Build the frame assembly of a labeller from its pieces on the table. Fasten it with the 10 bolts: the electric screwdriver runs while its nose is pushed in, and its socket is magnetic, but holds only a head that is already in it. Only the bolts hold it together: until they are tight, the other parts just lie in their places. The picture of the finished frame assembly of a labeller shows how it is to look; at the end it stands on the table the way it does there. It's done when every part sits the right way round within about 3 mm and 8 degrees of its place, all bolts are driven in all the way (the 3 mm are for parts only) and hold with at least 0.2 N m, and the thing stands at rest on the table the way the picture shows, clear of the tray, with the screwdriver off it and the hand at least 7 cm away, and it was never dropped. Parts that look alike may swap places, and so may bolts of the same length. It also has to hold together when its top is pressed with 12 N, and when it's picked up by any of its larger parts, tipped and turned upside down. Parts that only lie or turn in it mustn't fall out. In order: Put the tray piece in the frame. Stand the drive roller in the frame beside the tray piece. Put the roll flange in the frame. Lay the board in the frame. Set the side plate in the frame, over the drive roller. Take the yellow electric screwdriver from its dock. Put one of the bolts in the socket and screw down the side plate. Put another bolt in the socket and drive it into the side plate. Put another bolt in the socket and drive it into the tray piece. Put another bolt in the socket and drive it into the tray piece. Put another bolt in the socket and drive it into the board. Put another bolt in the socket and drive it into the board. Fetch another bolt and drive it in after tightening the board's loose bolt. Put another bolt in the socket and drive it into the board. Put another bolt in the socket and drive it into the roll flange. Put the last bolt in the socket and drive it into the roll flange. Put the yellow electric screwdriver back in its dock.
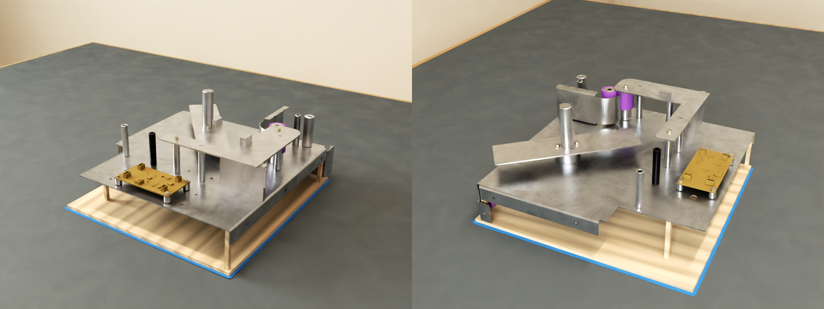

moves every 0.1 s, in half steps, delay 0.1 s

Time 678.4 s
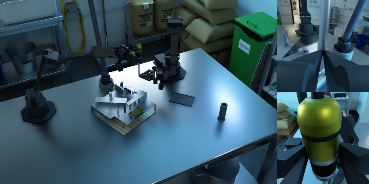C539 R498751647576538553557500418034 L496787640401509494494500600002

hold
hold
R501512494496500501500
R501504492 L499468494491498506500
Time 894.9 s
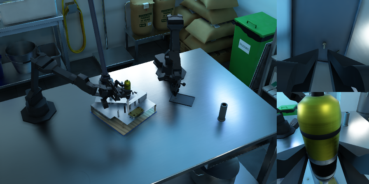C539 R484769585582534545547501412034 L551823637494600499480498402012

L501508496498498500500
L501516496500496500500
L500522498
L502520498500496500500
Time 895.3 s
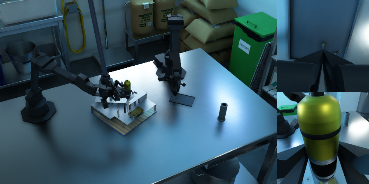C539 R484769585582534545547501412034 L551825637494600499481498402000

L502514498
L505506493498498498500
L510500486496498499500
L514498485
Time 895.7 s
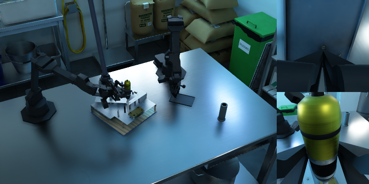C539 R484769585582534545547501412034 L551827637494600500481499402000

L518494485
L520492484
L520492484
L514484485
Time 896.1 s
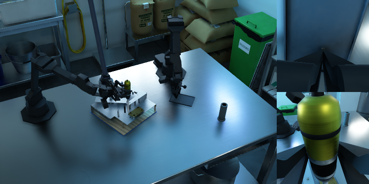C539 R484769585582534545547501412034 L553828636495600499482498402000

L508474485494502499514
L500466486492502499513
L496460487492502499500
L494458489
